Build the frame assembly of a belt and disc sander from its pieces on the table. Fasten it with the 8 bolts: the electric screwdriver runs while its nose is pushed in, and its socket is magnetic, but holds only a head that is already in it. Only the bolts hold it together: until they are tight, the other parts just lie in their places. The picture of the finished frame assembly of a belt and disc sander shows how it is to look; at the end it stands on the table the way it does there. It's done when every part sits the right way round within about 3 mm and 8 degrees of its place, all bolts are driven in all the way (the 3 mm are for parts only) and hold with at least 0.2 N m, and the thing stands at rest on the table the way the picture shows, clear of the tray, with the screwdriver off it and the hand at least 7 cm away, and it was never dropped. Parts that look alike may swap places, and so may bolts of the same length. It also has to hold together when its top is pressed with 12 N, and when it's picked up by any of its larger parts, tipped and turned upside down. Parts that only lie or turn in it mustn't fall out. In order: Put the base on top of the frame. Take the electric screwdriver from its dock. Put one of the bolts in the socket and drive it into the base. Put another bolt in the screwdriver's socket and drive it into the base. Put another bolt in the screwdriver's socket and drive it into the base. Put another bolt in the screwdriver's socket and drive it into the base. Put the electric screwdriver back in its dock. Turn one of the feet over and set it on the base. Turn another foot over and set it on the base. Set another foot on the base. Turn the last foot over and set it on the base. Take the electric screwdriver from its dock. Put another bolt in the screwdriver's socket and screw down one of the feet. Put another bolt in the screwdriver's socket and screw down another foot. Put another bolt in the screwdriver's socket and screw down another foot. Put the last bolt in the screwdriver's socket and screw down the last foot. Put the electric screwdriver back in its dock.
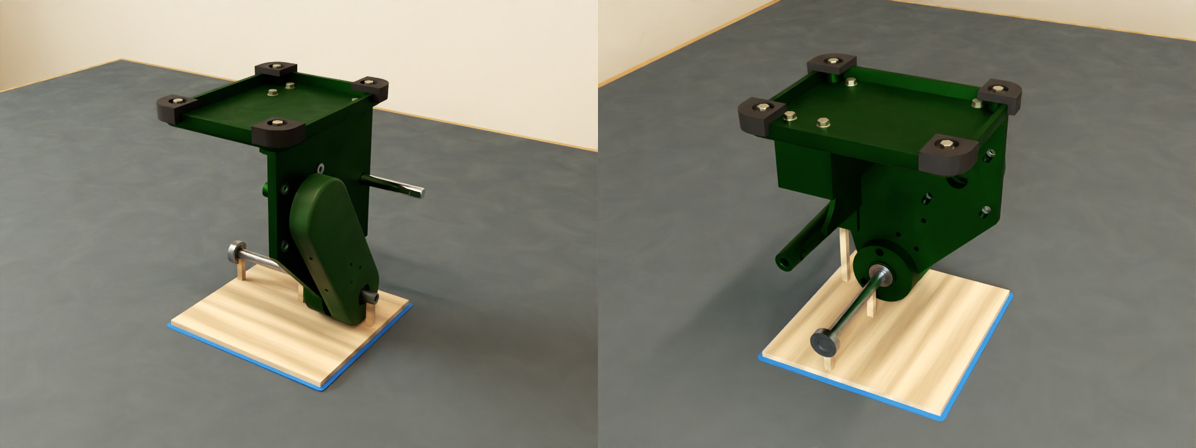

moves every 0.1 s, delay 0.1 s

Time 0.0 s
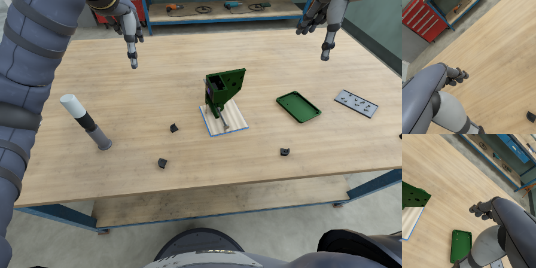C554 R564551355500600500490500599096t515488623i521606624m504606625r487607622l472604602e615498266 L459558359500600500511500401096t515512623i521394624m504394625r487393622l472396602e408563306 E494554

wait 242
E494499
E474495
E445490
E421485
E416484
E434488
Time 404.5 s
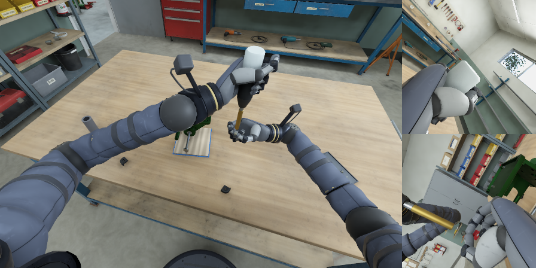C550 R523600334431478431429500571000t517538606i519550608m507545562r490543556l478542551e595609273 L540548331598492481483517403000t537435602i520466573m506467573r491472569l479472567e418594309 E507550

hold
hold
Lt497492496m500488483
hold
hold
hold
hold
hold
hold
hold
Lt497492494
hold
hold
Lt497492495m501488483
hold
hold
Lm500488483
hold
hold
hold
Lt497493496
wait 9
R500499500
R500496501
R499493502
R499492501
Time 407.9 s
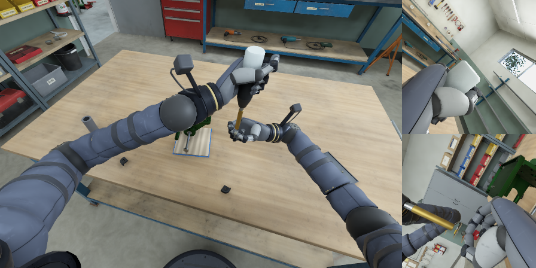C550 R523599334431478431429500571000t517538606i519550608m507545562r490543556l478542551e595608274 L540548331598492481483517403000t537435602i519466573m506467573r491472569l479472567e418594309 E507550

R500492500
R501493500
R500495500
R500497500
R500498500
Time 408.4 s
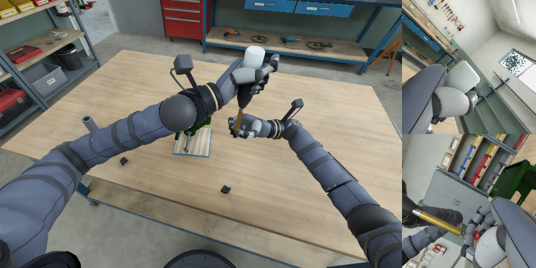C550 R522596334431478431429500571000t517538606i519550608m507545562r490543556l478542551e596607274 L540548331598492481483517403000t537435602i519466573m506467573r491472569l479472567e418594309 E507550

hold
R499499499 Lm499488483
R499499498
hold
R501499499 Lm500488483
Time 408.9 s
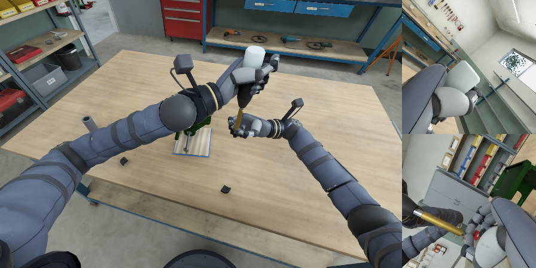C550 R522595334431478431429500571000t517538606i519550608m507545562r490543556l478542551e596607274 L540548331598492481483517403000t537435602i519466573m505467573r491472569l479472567e418593309 E507550

R501498500
hold
Rt503514492
R499499500
hold
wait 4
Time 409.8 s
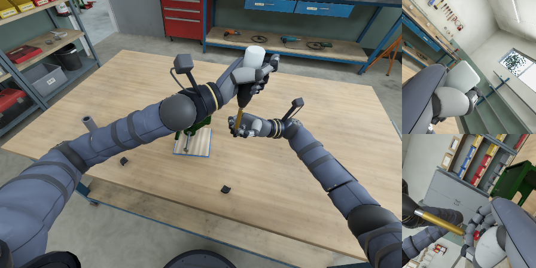C550 R522595334431478431429500571000t517538606i519550608m507545562r490543556l478542551e596607274 L540548331598492481482518403000t537435602i519466573m506467573r491472569l479472567e418593309 E507550

hold
hold
Lm501488483
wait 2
R500499499500502500500 L500500500500498500500m500488483
R501498499500508500500 L500500502500493500500
R501498498500513500500 L501500504500487500500
R501498497500515500500 L502500505499484500500e523519494
R501498498500516500500i503485488 L501500505500484500500
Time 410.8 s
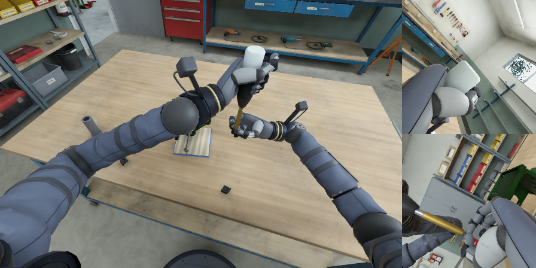C550 R522595334424478439437500578000t517538606i519551608m507545562r490543556l478542551e599609269 L540547333599492491492518402000t537435602i520466573m506467573r491472569l479472567e423598308 E507550

R501499498500516499500 L500500506500484500500
R501499498500516500500e512504476 L499500506499484500500
R502499499500515500500 L499500506500484500500
R502499499500515500500 L499500506500484500500
R501499499500516500500 L498500506500484500500e525507495
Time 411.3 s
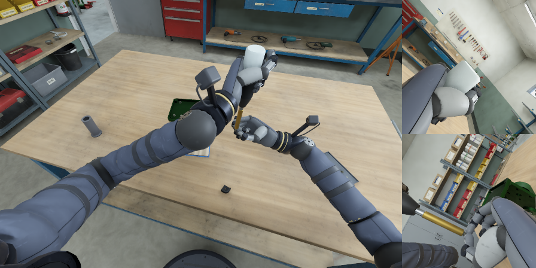C550 R522595335409479464463500593000t517538606i519550608m507545562r490543556l478542551e604612255 L540547337598492521522517404000t537435602i520466573m506467573r491472569l479472567e436606305 E507550

R500499499500516500500 L497500505500484500500
R500499498500515500500 L497499505500484500500
R500499498500513500500 L498500504500486501500l499489481
R501500499500508500500
R501500500
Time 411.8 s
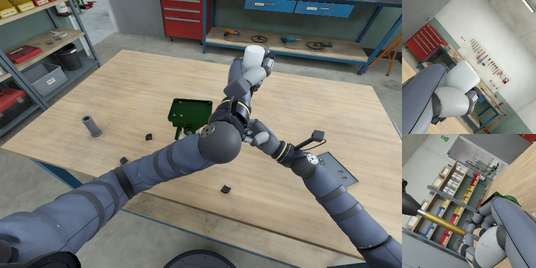C550 R522594335403478492492500600000t518538606i520550608m507545562r490543556l478542551e605615243 L538547342587491549550517415000t537435602i519466573m506467573r491472569l479472567e449610301 E507550

hold
hold
hold
hold
hold
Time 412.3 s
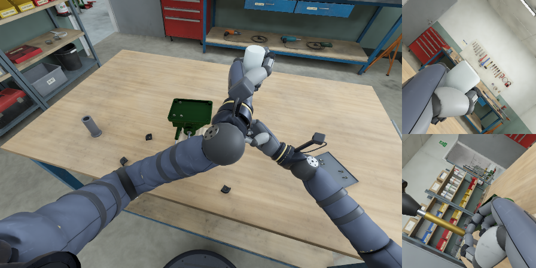C550 R523594335403478493493500600000t518538606i520550608m507545562r490543556l478542551e605615243 L538547342587491549550517415000t537435602i519466573m506467573r491472569l479472567e449610301 E507550

Lm499488483
L499499500499499501500
hold
L500499499m500488483
hold
hold
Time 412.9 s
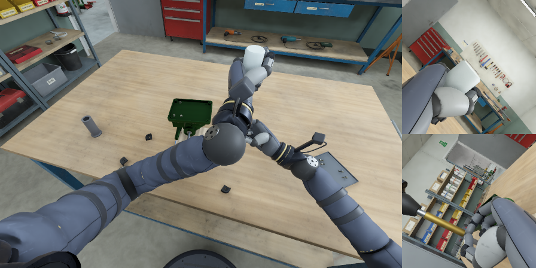C550 R523594335403478493493500600000t518538606i520550608m507545562r490543556l478542551e606615243 L538547342586491550550517415000t537435602i519466573m505467573r491472569l479472567e450610301 E507550

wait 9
Ri503486489
Rt501507497i501493495
Rt500499500i500500501
Rt500498500i500502501
R500500499t500497500i499503501
Rt500496500i499505500
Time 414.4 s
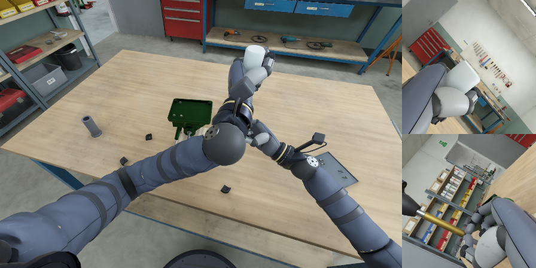C550 R523594335403479493493500600000t518536607i520551609m507545562r490543556l478542551e606615243 L538547342586491550550517415000t537435602i519466573m505467573r491472569l479472567e450610301 E507550

Rt500493500i498511499m500499503r500498502l500499502 Lm501488483
Rt500496500m500498507r500499504l500499503
Rt500499500i499506499m500498508r500498507l501498506
Rm500499507l501499504 Lm500488483
Rm500500505r500499503 Ll499489480
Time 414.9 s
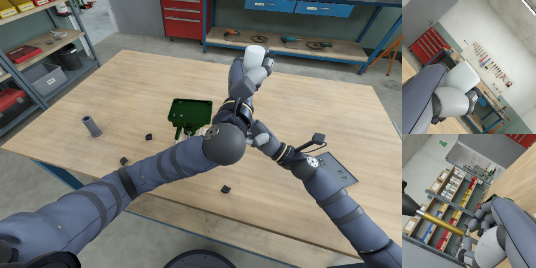C550 R523594335403479493493500600006t518532607i518562608m507543570r490541562l478540556e605615243 L538547342586491550550517415000t537435602i519466573m506467573r491472569l479472567e450610301 E507550

Rr500500502l500500502
Rm500501502r500500502
R501502500
R504505500r500500502l500500502
R508510500 L498499503500501500500
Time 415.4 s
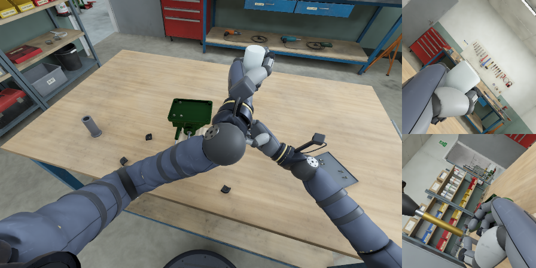C550 R523595335403479493493500600006t518532607i518562608m507544574r490541564l478540558e605615243 L538547342586491550550517415000t537435602i519466573m506467573r491472569l479472567e450610301 E507550

R512516501t500499500i500501500l501500501 L496500508e490496505
R511519509501499496500l501499501 L490501521500503501500
R508519521501497491500 L483500536499505501500
R503517532502495488500 L479500546499506501500e464485511
R498514537503495486500 L478499549500506501500
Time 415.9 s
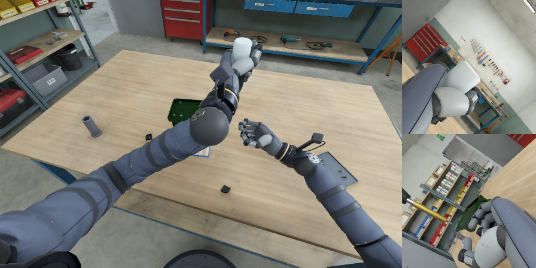C550 R528605342401487490490500599007t518531607i518563608m507544574r490541566l479539560e604616245 L533548353589491545546517413000t537435602i519466573m506467573r491472569l479472567e442607304 E507550

R495511539503495484500 L477500547500506501500e465481510
R494509539503495483500 L478503545500507501500t497492496
R493506539503495483500e492477547 L478508544500507500500
R491505540503496484500 L478514544499506500500m499488483
R490505541503496484500 L483519533499504501500
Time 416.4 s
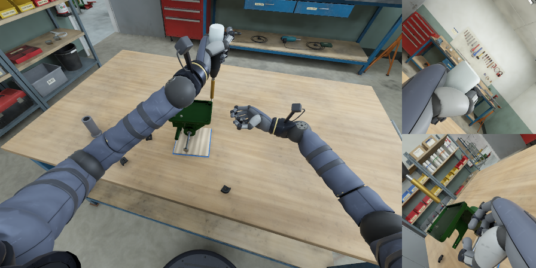C550 R525612365404520479478498598007t518531607i518563608m507544574r490541566l479539560e599604275 L521552381594491532533517407000t537435603i519466573m506467572r491472569l479472567e423598307 E507550

R488504540503495484500 L491520517500502501500
R490502535503496485500 L497517506l499489481e496503497
R492501528503497488500 L499511501
R495500518502498492500 L500505499t497492494
Lm500488483
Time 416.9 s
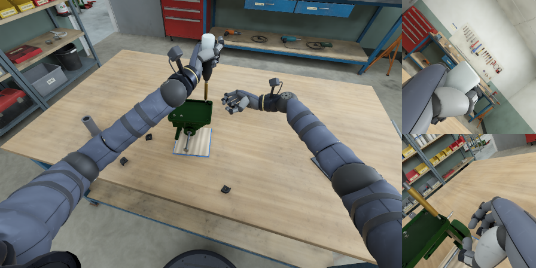C550 R520614382413541473471500596007t518531607i518563608m507544574r490541566l479539560e587593293 L519560386595491530531517407000t537435603i519466573m505467572r491472569l479472567e421600306 E507550

hold
Lt497492495
hold
R499500500
hold
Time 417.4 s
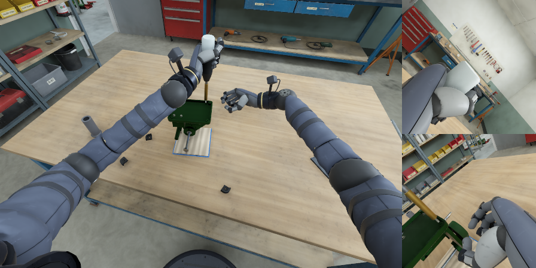C550 R520614383414543474471500596007t518531607i518563608m507544574r490541566l479539560e585592295 L519560386595491530531517407000t537434601i519466573m505467572r491472569l479472567e421600305 E507550

hold
hold
Lt497493496m500488483
hold
hold
hold
hold
Lm501488484
hold
hold
hold
hold
Lm500488483
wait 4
Lm500488483
hold
hold
Lr499484486
hold
Li503491478l499489480
L500500499
L499502497m499488483
L499503497r498484485
hold
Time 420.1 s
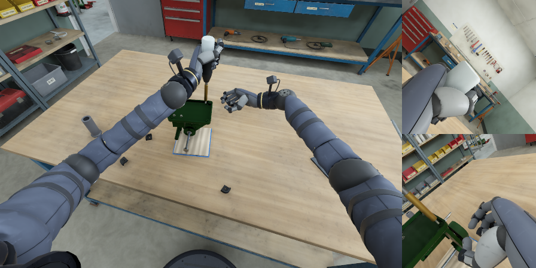C550 R520614383414543474471500596007t518531607i518563608m507544574r490541566l479539560e585592295 L518561385595492530531517407000t537435602i520466573m505467573r492472569l479472567e421601305 E507550

L500500499m500488483
L501501499
L501501499
hold
hold
hold
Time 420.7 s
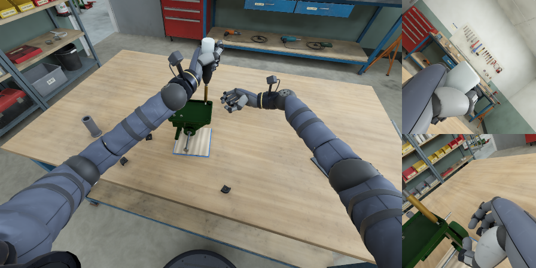C550 R520614383414543474471500596007t518531607i518563608m507544574r490541566l479539560e585592295 L519562385595492530531517407000t537435602i520466573m505467573r492472569l479472567e421602304 E507550

hold
hold
Lr498484486
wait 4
L499499500r497484485
L500497500m500488483
hold
L502497500
Lr498484485
Li502490478
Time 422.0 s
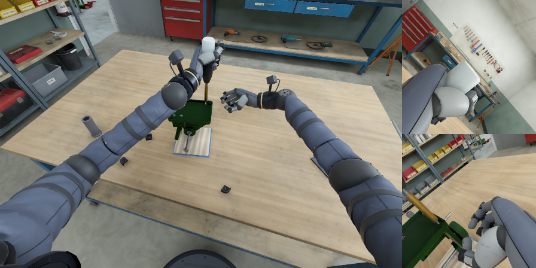C550 R520614383414543474471500596007t518531607i518563608m507544574r490541566l479539560e585592295 L519561385595492530531517407000t537435602i520466573m505467573r491472569l479472567e422601305 E507550

L500500499
L500502499
L500502500
hold
L500499499
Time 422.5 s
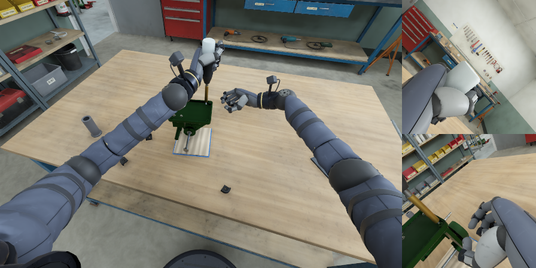C550 R520614383414543474471500596007t518531607i518563608m507544574r490541566l479539560e585592295 L519562385595491530532517407000t537435602i519466573m505467573r491472569l479472567e422602304 E507550

Lr499484486
hold
hold
hold
Lr498484485l500489480
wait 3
L500501500
L500502501
Ll499489481
hold
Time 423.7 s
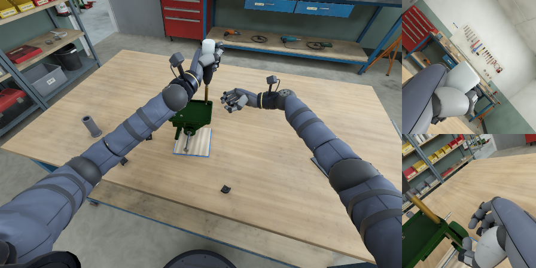C550 R520614383414543474471500596007t518531607i518563608m507544574r490541566l479539560e585592295 L519563386595491531532517407000t537435602i519466573m505467573r492472569l479472567e422602304 E507550

L500500499
L500502499
hold
L500500500
Li503491478
hold
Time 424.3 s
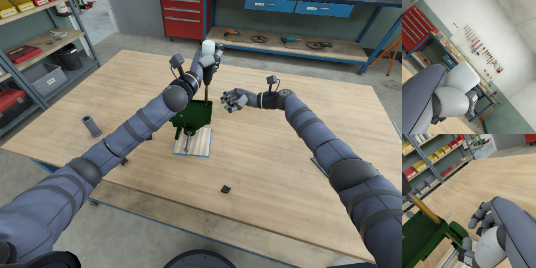C550 R520614383414543474471500596007t518531607i518563608m507544574r490541566l479539560e585592295 L519564386595492531532517407000t537435602i520466573m505467573r492472569l479472567e423603304 E507550

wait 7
Lm501488483
hold
hold
Lm500488483
hold
hold
Lr497484486
hold
hold
Ll499489481
hold
Lm500488483r498484485
hold
hold
hold
hold
Lr498484486
Lm499488483
hold
Lr499484485
hold
hold
Li502490478
hold
Lm500488482
hold
Lr498484486
hold
hold
Lm500488483
Lt498493496
hold
hold
hold
Lt497493496
Lr498484485
hold
R500500497500499499500t499493500i499507500 L500500500
R500502492502498496500t499491500i498510500 L501501500
R501506485504496493500t499491500e515500492 L502502500
R501509477506493490500 L502503500
R501511471508492488500 L502504500
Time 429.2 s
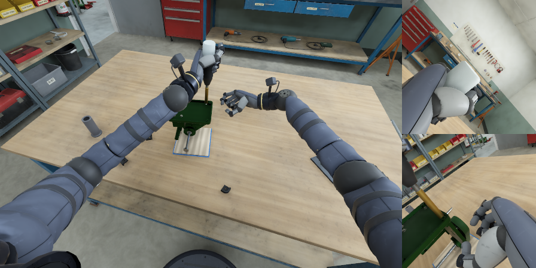C550 R521616378419551472466498594021t517522607i517572608m507544574r490541566l479539560e591592292 L520564386595492531531517407000t537435602i519466573m505467572r492472569l479472567e423603304 E507550

R500512467509491487500 L501504501
R500511466509491486500
R500511466509491486500 L500503501m501488483r497484485
R500511466508490487500
R500511467508490487500e519492489
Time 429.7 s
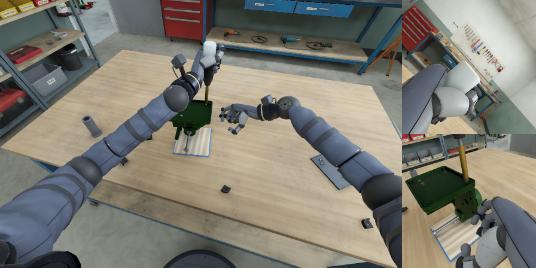C550 R521623362438573471452493587022t517521607i516573608m507544574r490541566l479539560e601592285 L520565386595493530531518407000t537435602i519466573m506467572r491472569l479472567e423602304 E507550

R500512467509491486500 L500503501m500488483
R500512467509491486500
R500513467508491487500 L500504501r498484486
R499515468508491487500
R499517468508491486500
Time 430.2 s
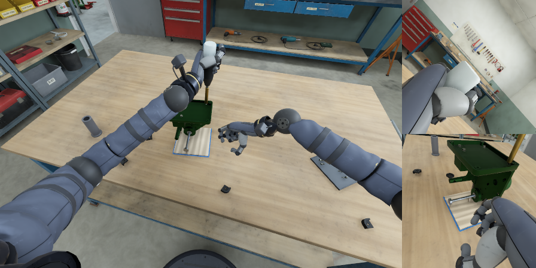C550 R522631341467591477434495575022t517521607i516573608m507544574r490541566l479539560e612588278 L520565386595493530531517407000t537435602i519466573m506467572r491472569l479472567e423603304 E507550

R499517469508491486500
R499518470508491486500 Li503491478
R499520470509491486500 L500504501
R500522471508491487500
R501523475507492489500 Lr498484485
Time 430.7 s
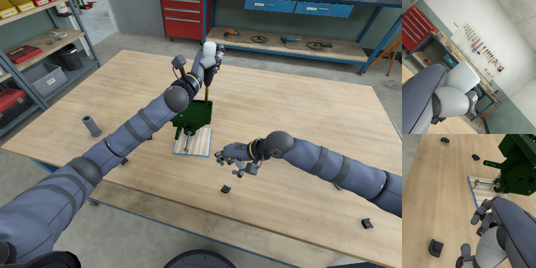C550 R523641326493599488423502564022t517521607i516573608m507544574r490541566l479539560e613589275 L520565386595493531531517407000t537435602i520466573m506467572r491472569l479472567e423603304 E507550

R501521483505494492500
R500518492502497496500 L500504501m499488483
R500513498
R500507500
Lm500488483r499484486
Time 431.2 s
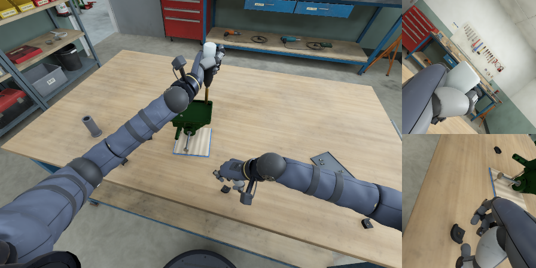C550 R524651318506600496418507557022t517521607i516573608m507544574r490541566l479539560e613593272 L520566386595493531531518407000t537435602i520466573m505467572r491472569l479472567e423603304 E507550

hold
L500504501
hold
hold
L500504501r498484485
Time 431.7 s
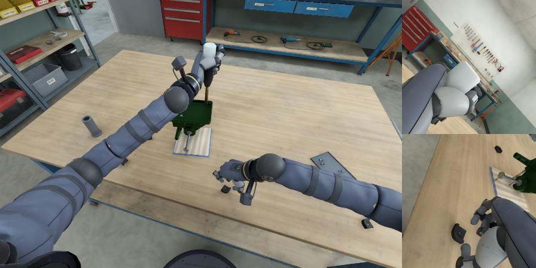C550 R524651318506600496418507557022t517521607i516573608m507544574r490541566l479539560e613593272 L520566386595493531531518407000t537435602i520466573m505467572r492472569l479472567e423603304 E507550

hold
hold
L501503501500501499500t496493495i502491478
hold
hold
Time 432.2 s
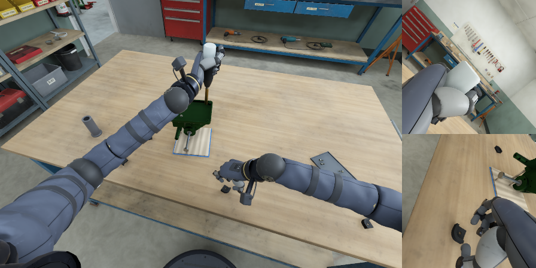C550 R524651318506600496418507557022t517521607i516573608m507544574r490541566l479539560e613593272 L520566386595493531531517407000t537435602i520466573m505467572r492472569l479472567e423603304 E507550

hold
L500502501r497484486
L499500501
L498499501t497493497
L497498500
L497498500r498484485
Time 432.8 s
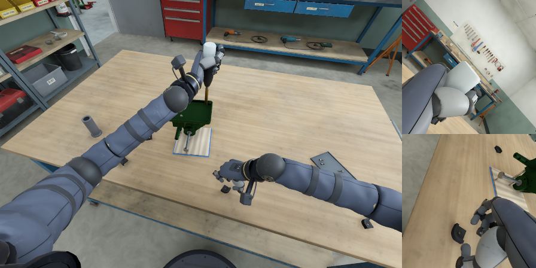C550 R524651318505600496418507557022t517521607i516573608m507544574r490541566l479539560e613593272 L520565386595493530531517406000t536434601i519466573m505467572r491472569l479472567e423603304 E507550

Lt497493496
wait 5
Lt497492495
Lr499484485
hold
hold
hold
Lr498484486
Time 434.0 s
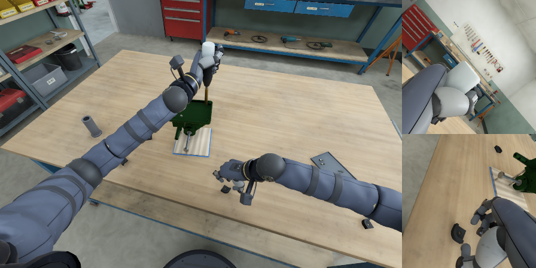C550 R524651318505600496418507557022t517521607i516573608m507544574r490541566l479539560e613593272 L519565386595492530531516406000t537435603i520466573m506467573r491472569l479472567e423603303 E507550

hold
hold
hold
hold
hold
Lt498492495
hold
Lm501488483
hold
Lt497492495
Lm500488483
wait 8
Lr497484485
hold
hold
Lm500488483
hold
Lr498484485
hold
hold
hold
Lm499488483
hold
Lt496492495r499484486
hold
Ll500489480
hold
Lm500488483
hold
hold
hold
hold
Ll499489481
Lt497493495m500488484
Lr498484485
hold
hold
hold
Lm501488483
hold
Lt498493496
Li503490479
hold
Lt497493496m500488483
hold
hold
Lt497493497
Lr497484486
hold
hold
Lm500488483
hold
Lt497492495r498484486
hold
hold
Lt497492495m499488483
hold
Lr499484485
Lt497492495m500488483
Li502491478
hold
Lt497492494
hold
hold
Lr498484486
Lt497493496m500488483
Ll499489480
hold
hold
Lt497493496
hold
hold
Lt497493496
hold
hold
hold
Lt497493496
hold
Lr497484485
hold
L500498500
L500496500
L500491499
L499485499r498484486
L498480499t497493496m501488483
